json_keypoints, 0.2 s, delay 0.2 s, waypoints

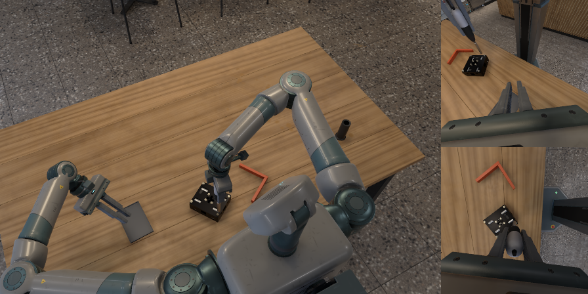R 392 -2 203, 0 0 -100, -99 16 0, 35. L 465 323 182, -49 -47 -73, -71 71 2, 15. Base. Camera -162 278 1403, 50 -26 -83, -45 -90 1
{"right": {"points": [391.5, -1.2, 323.2, 418.9, -6.0, 203.3, 365.0, 2.9, 203.1]}, "left": {"points": [524.2, 379.3, 269.5, 452.4, 335.0, 182.3, 477.3, 310.1, 181.7]}, "base": [0.0, 0.0, 0.000]}

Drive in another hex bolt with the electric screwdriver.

{"right": {"points": [387.7, 5.5, 318.5, 409.1, 1.4, 198.4, 365.0, 8.3, 198.6]}, "left": {"points": [524.2, 378.0, 269.9, 452.5, 333.8, 182.7, 477.3, 308.9, 182.0]}, "base": [0.5, -0.2, 0.000]}
